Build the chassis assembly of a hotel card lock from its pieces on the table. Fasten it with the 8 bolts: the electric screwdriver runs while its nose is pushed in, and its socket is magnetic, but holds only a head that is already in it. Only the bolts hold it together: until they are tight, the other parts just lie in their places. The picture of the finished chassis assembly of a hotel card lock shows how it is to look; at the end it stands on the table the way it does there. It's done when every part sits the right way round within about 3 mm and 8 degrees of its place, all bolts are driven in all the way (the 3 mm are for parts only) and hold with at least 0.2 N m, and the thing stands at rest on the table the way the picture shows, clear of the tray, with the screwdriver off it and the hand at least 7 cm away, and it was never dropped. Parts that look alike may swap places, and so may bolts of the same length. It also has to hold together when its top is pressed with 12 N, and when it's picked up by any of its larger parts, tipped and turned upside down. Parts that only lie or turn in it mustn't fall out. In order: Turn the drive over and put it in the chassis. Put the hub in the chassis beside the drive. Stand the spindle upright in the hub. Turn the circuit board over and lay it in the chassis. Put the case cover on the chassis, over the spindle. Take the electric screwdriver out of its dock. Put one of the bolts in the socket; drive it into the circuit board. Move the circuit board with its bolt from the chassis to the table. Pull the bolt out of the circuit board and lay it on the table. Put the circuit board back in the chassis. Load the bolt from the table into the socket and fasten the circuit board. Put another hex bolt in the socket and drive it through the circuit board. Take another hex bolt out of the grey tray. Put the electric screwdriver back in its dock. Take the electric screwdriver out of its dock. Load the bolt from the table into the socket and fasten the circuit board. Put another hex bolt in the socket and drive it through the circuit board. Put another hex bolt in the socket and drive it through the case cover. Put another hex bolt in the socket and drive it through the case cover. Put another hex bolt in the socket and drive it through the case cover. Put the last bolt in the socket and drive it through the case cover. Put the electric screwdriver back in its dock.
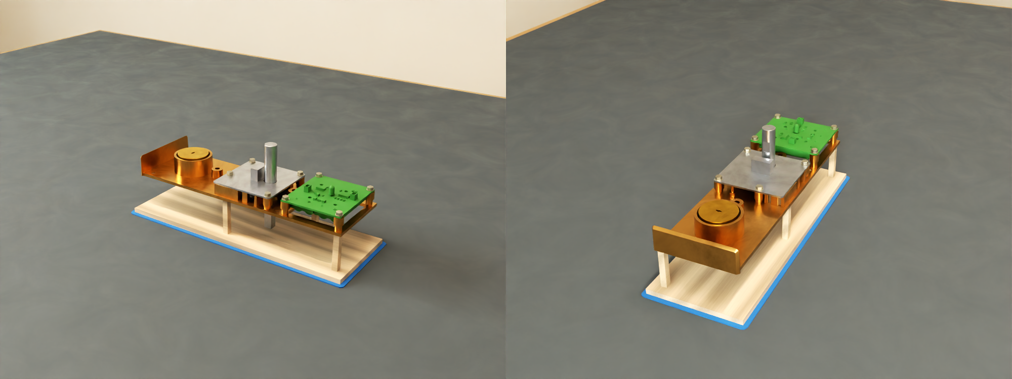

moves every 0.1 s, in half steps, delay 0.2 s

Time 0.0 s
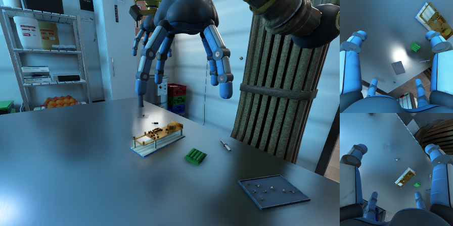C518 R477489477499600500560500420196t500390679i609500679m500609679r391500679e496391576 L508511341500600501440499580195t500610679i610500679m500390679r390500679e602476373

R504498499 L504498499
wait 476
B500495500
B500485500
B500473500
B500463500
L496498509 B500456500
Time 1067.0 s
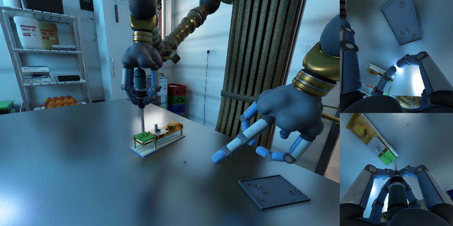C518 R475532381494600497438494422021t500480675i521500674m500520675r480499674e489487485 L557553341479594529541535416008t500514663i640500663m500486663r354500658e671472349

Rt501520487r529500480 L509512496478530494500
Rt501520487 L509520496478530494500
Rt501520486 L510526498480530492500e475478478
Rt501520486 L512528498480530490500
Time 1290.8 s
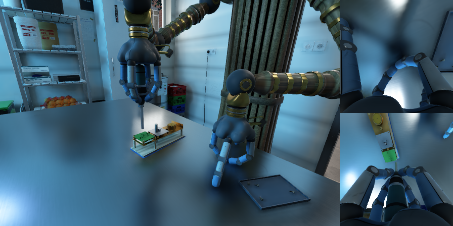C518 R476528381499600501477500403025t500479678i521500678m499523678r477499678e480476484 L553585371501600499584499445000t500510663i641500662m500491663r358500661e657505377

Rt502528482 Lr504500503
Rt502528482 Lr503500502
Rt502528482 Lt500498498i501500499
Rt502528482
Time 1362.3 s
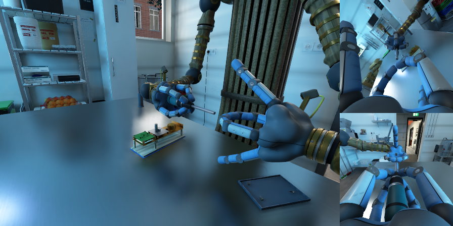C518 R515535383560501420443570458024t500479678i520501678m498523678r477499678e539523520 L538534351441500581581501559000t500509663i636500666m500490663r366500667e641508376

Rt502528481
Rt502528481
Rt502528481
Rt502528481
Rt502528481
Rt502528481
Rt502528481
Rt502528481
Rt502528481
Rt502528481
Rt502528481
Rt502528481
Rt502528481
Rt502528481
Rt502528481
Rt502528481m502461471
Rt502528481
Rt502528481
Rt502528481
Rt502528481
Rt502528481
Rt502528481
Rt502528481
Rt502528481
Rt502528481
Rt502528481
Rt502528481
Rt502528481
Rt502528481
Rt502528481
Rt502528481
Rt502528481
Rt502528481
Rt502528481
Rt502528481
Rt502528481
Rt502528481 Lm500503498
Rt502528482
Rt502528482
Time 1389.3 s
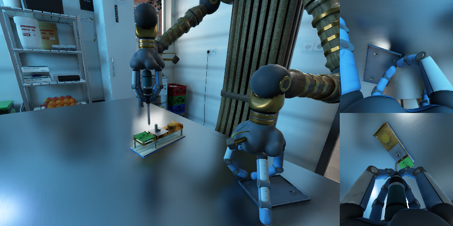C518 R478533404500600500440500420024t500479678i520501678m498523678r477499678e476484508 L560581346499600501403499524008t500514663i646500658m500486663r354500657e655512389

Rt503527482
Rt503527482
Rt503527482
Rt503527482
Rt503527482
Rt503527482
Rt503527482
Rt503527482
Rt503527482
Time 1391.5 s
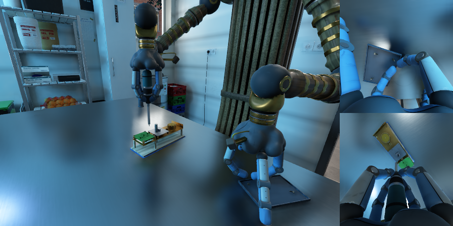C518 R478533404500600500440500420024t500479678i520501678m498523678r477499678e476484508 L560581346499600501403499524008t500514663i646500658m500486663r354500657e655512389

Rt503527482m502461471
Rt503527482
Rt503527482
Rt503527482
Rt503527482
Rt503527482
Rt503527482
Rt503527482
R500502502t503527482
R500514500t503527482
R500522500t503527482
R498520500t503527482
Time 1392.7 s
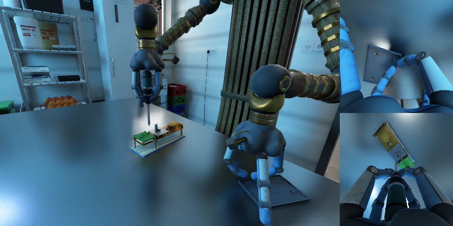C518 R478535404500600500440500420024t500479678i520501678m499523678r477499678e476484507 L560581346499600501403499524008t500514663i646500658m500486663r354500657e655512389

R498514502t503527482
R501506504t503527482
R503500504t503527482
R500498502t503527482m501461471
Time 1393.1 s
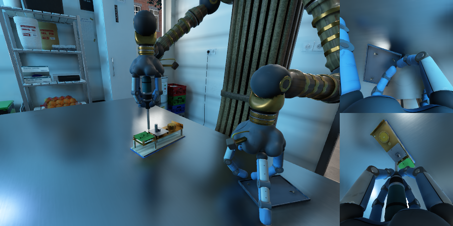C518 R478539404500600500440500420024t500479678i520501678m499523678r477499678e478486508 L560581346499600501403499524008t500514663i646500658m500486663r354500657e655512389

R500500502t503527482
R501502504t503527482
Rt503527482
Rt503527482
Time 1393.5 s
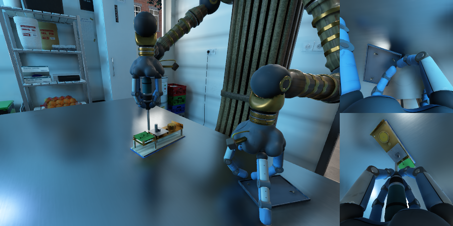C518 R478540404500600500440500420024t500479678i520501678m498523678r477499678e478486508 L560581346499600501403499524008t500514663i646500658m500486663r354500657e655512389

Rt503527482
Rt503527482
Rt503527482
Rt503527482
Rt503527482
Rt503527482
R500496502t503527482
Rt503527482
Rt503527482
R500498502t503527482
R500504502t503527482
R501508504t503527482
R501510504t503527482
Rt503527482
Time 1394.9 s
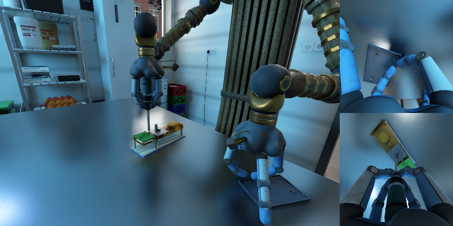C518 R478541404500600500440500420024t500479678i520501678m498523678r477499678e478486508 L560581346499600501403499524008t500514663i646500658m500486663r354500657e655512389

Rt503527482
R500506502t503527482
R500508502t503527482
R501508504t503527482
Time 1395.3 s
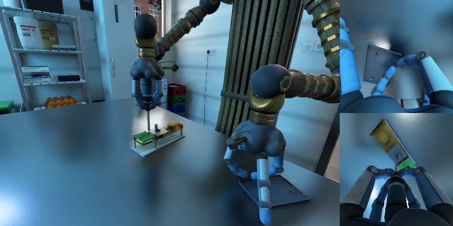C518 R478541404500600500440500420024t500479678i520501678m498523678r477499678e478486508 L560581346499600501403499524008t500514663i646500658m500486663r354500657e655512389

Rt503527482
Rt503527482
R501508504t503527482
Rt503527482
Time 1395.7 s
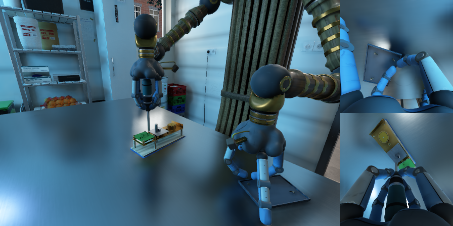C518 R478542404500600500440500420024t500479678i520501678m498523678r477499678e478487508 L560581346499600501403499524008t500514663i646500658m500486663r354500657e655512389

Rt503527482
Rt503527482
Rt503527482
Rt503527482
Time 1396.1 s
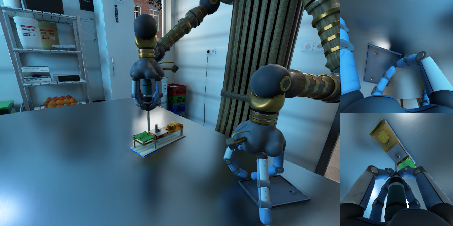C518 R478542404500600500440500420024t500479678i520501678m498523678r477499678e478487508 L560581346499600501403499524008t500514663i646500658m500486663r354500657e655512389

Rt503527482e569562487
Rt503527482
Rt503527482
Rt503527482
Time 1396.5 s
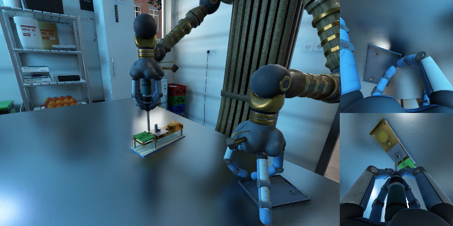C518 R478542404501600500440501420024t500479678i520501678m498523678r477499678e486494506 L560581346499600501403499524008t500514663i646500658m500486663r354500657e655512389

Rt503527482
R501508504t503527482
Rt503527482
R501508504t503527482
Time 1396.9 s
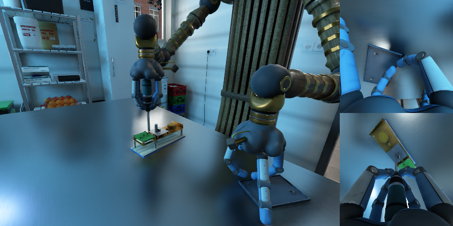C518 R478542404500600500440500420024t500479678i520501678m499523678r477499678e487494506 L560581346499600501403499524008t500514663i646500658m500486663r354500657e655512389

Rt503527482
R501510504t503527482
Rt503527482
Rt503527482
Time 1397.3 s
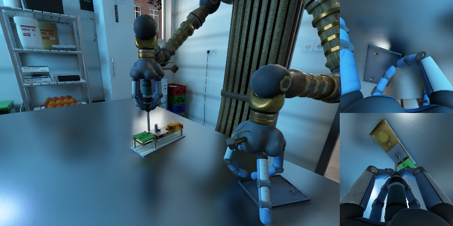C518 R477542404500600500440500420024t500479678i520501678m499523678r477499678e487494506 L560581346499600501403499524008t500514663i646500658m500486663r354500657e655512389

Rt503527482
Rt503527483
Rt503527483
Rt503527482
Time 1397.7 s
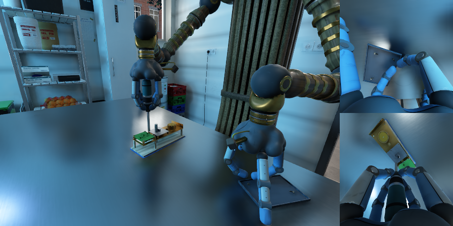C518 R477542404500600500440500420024t500479678i520501678m499523678r477499678e487494506 L560581346499600501403499524008t500514663i646500658m500486663r354500657e655512389

Rt503527482i461501470
Rt503527482i462503471m497461471r537498472
Rt503527482i460502469
R502510502t503527482i459501469r537500473
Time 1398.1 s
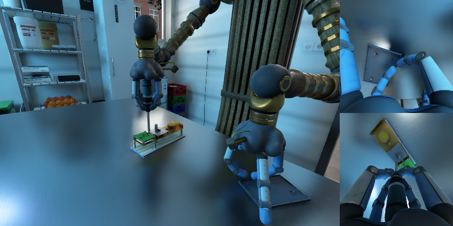C518 R477542404500600500440500420024t500479678i521500678m500523678r477500678e487494506 L560581346499600501403499524008t500514663i646500658m500486663r354500657e655512389

Rt503527482
R501510504t503527482
Rt503527482
Rt503527482r537500473
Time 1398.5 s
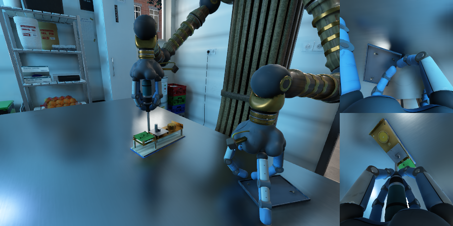C518 R478542404500600500440500420024t500479678i521500678m499523678r477499678e487494506 L560581346499600501403499524008t500514663i646500658m500486663r354500657e655512389

Rt504527482
Rt504527482
Rt504527482
Rt504527482i460501469
Rt504527482
Rt504527482e604570468
Rt504527482
Rt504528482i460502469m500463472
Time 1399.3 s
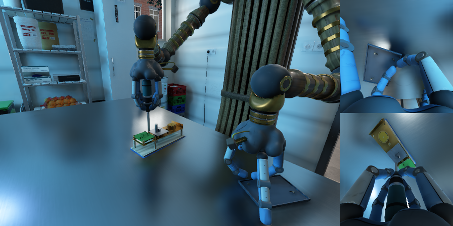C518 R477542404500600500440500420025t500478678i521500678m499522678r477498678e492498504 L560581346499600501403499524008t500514663i646500658m500486663r354500657e655512389

Rt500529481i462499471m502462472r539502472
hold
hold
Ri462500471
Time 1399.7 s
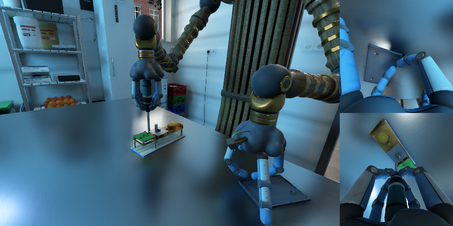C518 R478542404500600500440500420024t500478678i520500678m499522678r477499678e499503502 L560581346499600501403499524008t500514663i646500658m500486663r354500657e655512388

hold
Rm501462472
hold
hold
hold
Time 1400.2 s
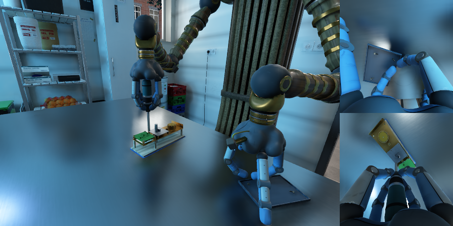C518 R477542404500600500440500420024t500478678i521500678m499522678r477499678e500503502 L560581346499600501403499524008t500514663i646500658m500486663r354500657e655512389

hold
hold
Rr538501472
hold
hold
hold
Rm500462472
Ri462501471
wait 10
Rr539500472
hold
hold
hold
hold
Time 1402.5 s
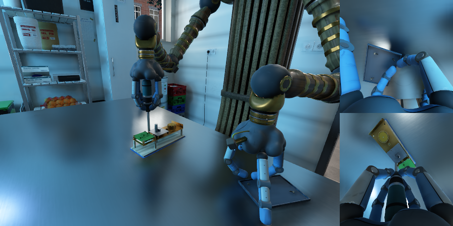C518 R477542404500600500440500420024t500478678i520501678m498522678r477498678e500503502 L560581346499600501403499524008t500514663i646500658m500486663r354500657e655512389

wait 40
R501508504 L500500500
R501506504r538501472 L497502494501500504500
R501502504 L494502489501500506500
R501496504 L493504487502500508500
R501490504 L496508489503500507500
R501482504 L499510494
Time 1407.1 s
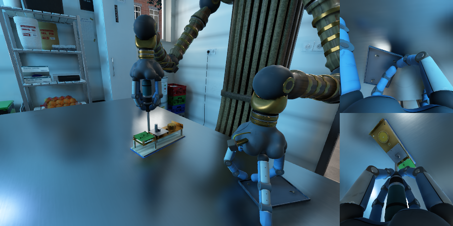C518 R478542404500600500440500420025t500478678i520501678m498522678r477498678e499503502 L559581344496600502403496524008t500514663i646500658m500486663r354500657e655512389

R501468504 L500508500
R501448504r539501472e478480490 L501506504498500502500e501498496
R500446502e462470493
R500456502e455466499 L502500502
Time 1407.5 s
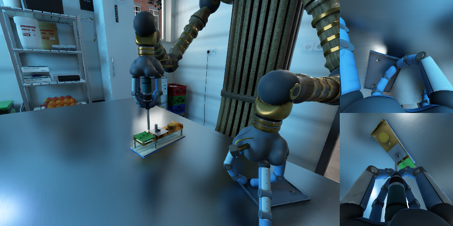C518 R477537404500600500440500420025t500479678i520501678m498523678r477498678e497501501 L558584342493600503403493524008t500514663i646500658m500486663r354500657e655512389

R500470502e464472501
R500484502
hold
hold
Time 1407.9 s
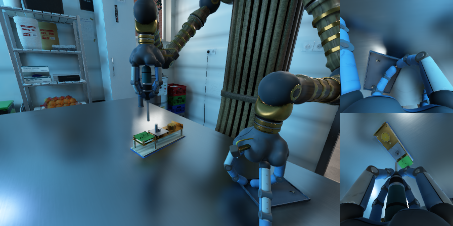C518 R477529404499600500440500420025t500479678i520501678m498523678r477498678e491496501 L558584342493600503403492524008t500513663i646500658m500486663r354500657e656512389

R501496504
hold
hold
hold
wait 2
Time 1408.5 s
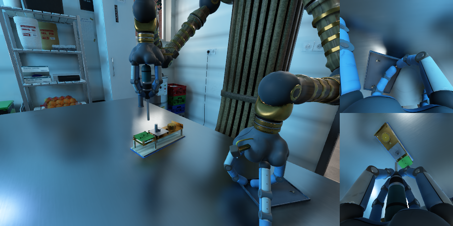C518 R477529404500600500440500420025t500479678i520501678m498523678r477498678e491496501 L558584342493600503403492524008t500513663i646500658m500486663r354500657e656512389

Lt500501501
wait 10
Lt500500501m500501500
Lt500495500m500505500
hold
Lt500495500m500505500
Lt500500499m500501499
Lt500500499i498500501r503500502
Li498500502r504500504
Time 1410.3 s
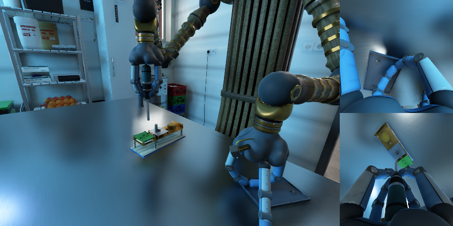C518 R477529404500600500440500420025t500479678i520501678m498523678r477498678e491496501 L558584342493600503403492524000t500509663i646500658m500490663r354500657e656512389

Li498500502m500501499r504500504
Li496500503
L500494502i498500501r501500500
L500488502i499500500
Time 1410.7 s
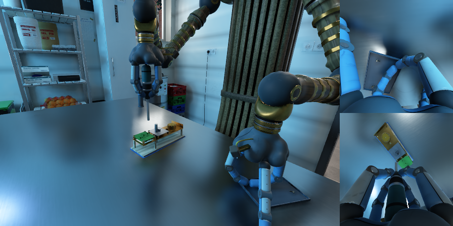C518 R477529404500600500440500420025t500479678i520501678m498523678r477498678e491496501 L558584342493600503403492524000t500510662i643500660m500490663r358500661e656512389

L500488502i499500501r499500499
Lr501500501
hold
hold
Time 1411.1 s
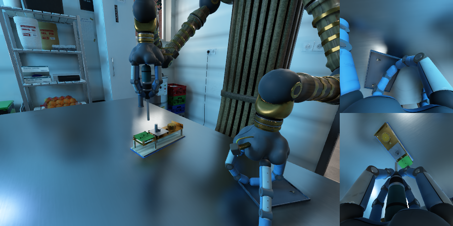C518 R477529404500600500440500420025t500479678i520501678m498523678r477498678e491496501 L558583342493600503403492524000t500510663i641500662m500490663r359500661e656512388

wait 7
L501494504
L497488505
L483486507500500498500
L463488511499500494500
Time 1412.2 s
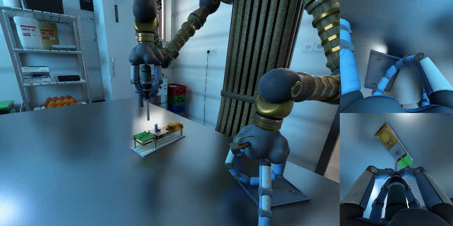C518 R477529404500600500440500420025t500479678i520501678m498523678r477498678e491496501 L558582342493600503403492524000t500510663i640500663m500490663r360500662e656512388

L444492517497500493500
L432494519497500493500e437494468
Rm501461471 L440500518497500494500
L454508513497500496500
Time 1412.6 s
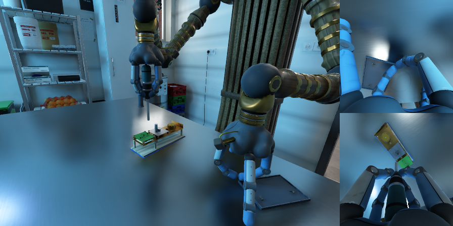C518 R477529404500600500440500420025t500479678i520501678m498523678r477498678e491496501 L547580345498600502403497524000t500510663i640500663m500490663r360500662e645512383

L473516509
L489518506
L498514502
L500508502
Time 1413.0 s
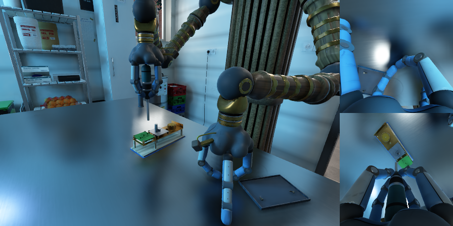C518 R477529404500600500440500420025t500479678i520501678m498523678r477498678e491496501 L540583347500600501403500524000t500510663i640500663m500490663r360500662e638511382

hold
hold
hold
Lt500501500m500499500
hold
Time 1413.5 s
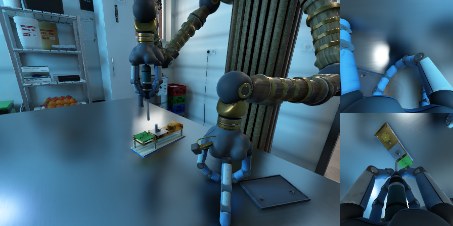C518 R477529404500600500440500420025t500479678i520501678m498523678r477498678e491496501 L540585347499600501403499524000t500510663i640500663m500490663r360500662e638512382

Lt500502500m500498500
Lt500504500i502500498m500497500r498500498
Li504500497m500497500r496500497
Li505500496r495500496
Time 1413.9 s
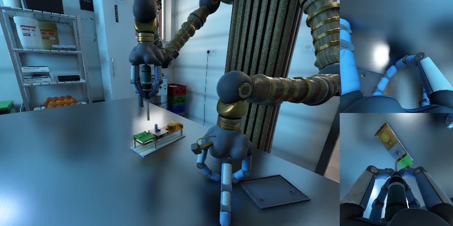C518 R477529404500600500440500420025t500479678i520501678m498523678r477498678e491496501 L540585347499600501403499524003t500511663i640500663m500489662r360500662e638512382

hold
L503496504i502500498r499500499
L503494506
L502494510
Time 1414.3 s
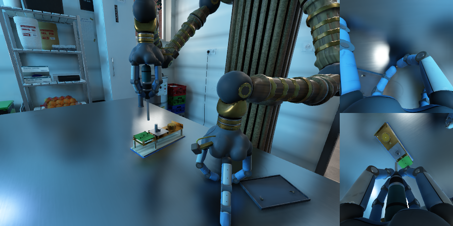C518 R477529404500600500440500420025t500479678i520501678m498523678r477498678e491496501 L540585347499600501403499524009t500514663i645500658m500486662r355500659e638512382

L502492512i502500498r498500498e499496494
L505492513i503500497
L505494515r497500497
L503496516
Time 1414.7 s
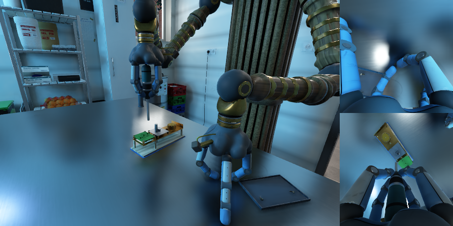C518 R477529404500600500440500420025t500479678i520501678m498523678r477498678e491496501 L540583348499600500403499524009t500514662i644500660m500486662r356500660e639512383

L503496514
hold
hold
hold
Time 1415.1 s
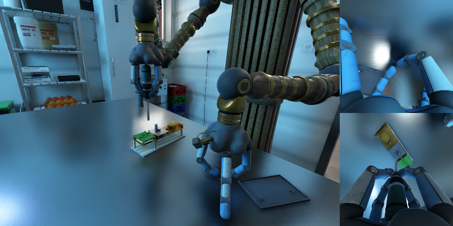C518 R477529404500600500440500420025t500479678i520501678m498523678r477498678e491496501 L541583351499600500403499524009t500514662i643500660m500486662r356500660e640512384

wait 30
L500502500
L498506498
L498508500
L498508500
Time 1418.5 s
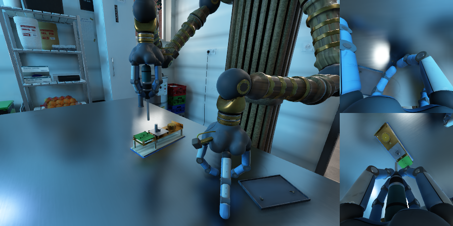C518 R477529404500600500440500420025t500479678i520501678m498523678r477498678e491496501 L540584350499600501403499524009t500514662i643500660m500486662r356500660e639512384

L500506502
hold
L501500504
Lt500499501i503500497m500501501r498500498
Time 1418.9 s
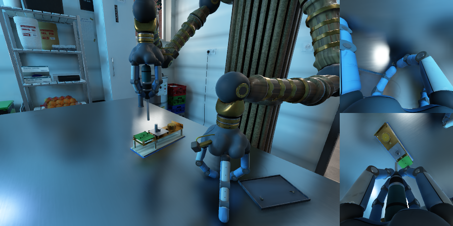C518 R477529404500600500440500420025t500479678i520501678m498523678r477498678e491496501 L540585350499600501403499524008t500514662i643500660m500486662r356500660e639513384

Lt500496501m500504501
hold
Lt500495500i503500497m500505500
Lt500495500m500505500
Lt500499499i503500497m500502498
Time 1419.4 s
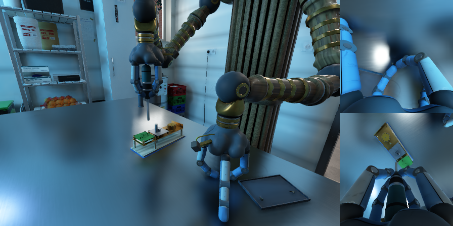C518 R477529404500600500440500420025t500479678i520501678m498523678r477498678e491496501 L540585350499600501403499524000t500510663i643500661m500490663r357500661e639513384

Lt500497497i500500499m500505496r501500500
Rm502461471 L502500502t500496497i495500504m500507495r505500504
L502494502i493500506r507500506
L500492500i492500506r507500505
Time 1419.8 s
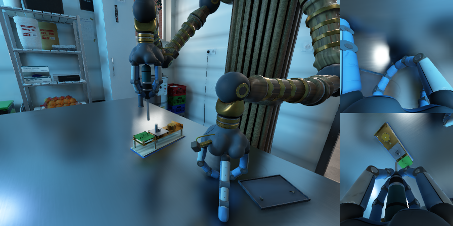C518 R477529404500600500440500420025t500479678i520501678m498523678r477498678e491496501 L540585350499600501403499524000t500508662i640500663m500492662r361500664e639513384

L500492498i493500505r507500505
Rm501461471 L502492498i494500504
L499492496i494500504r507500505
L499494494i494500504
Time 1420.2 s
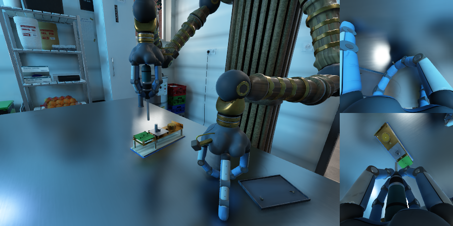C518 R477529404500600500440500420025t500479678i520501678m498523678r477499678e491496501 L540584349499600501403499524000t500508662i633500668m500492662r368500669e639512384

L499496494i494500504r503500502
Lr501500500
hold
L502498502i499500501r501500501
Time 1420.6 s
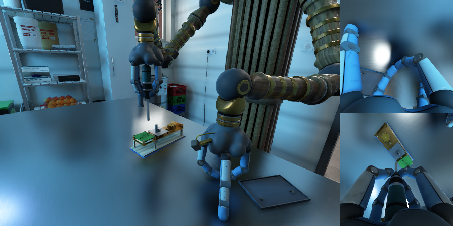C518 R477529404500600500440500420025t500479678i520501678m498523678r477498678e491496501 L539583348499600501403499524000t500508662i627500672m500492662r372500672e638512383

Li500500499r504500502
Lt500499498i502500499m500503497r501500500
Lt500503499i505500497m500498499r493500495
Lt500506500i511500492m500494500r484500489
Lt500506501i510500493m500493501r485500489
